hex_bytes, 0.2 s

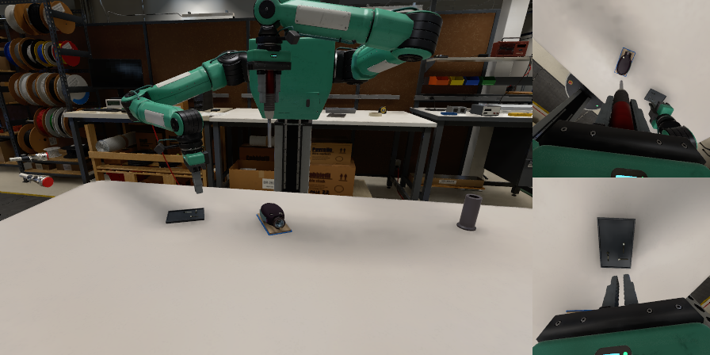R -214 325 832, 8 100 1, -42 3 91, 10. L 8 48 810, 0 100 0, -88 0 -47, 30. Base. Camera 1170, 0 33 95, 100 0 0

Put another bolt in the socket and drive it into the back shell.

84183D8A27DD883994E93800800800800800800FFF800800800
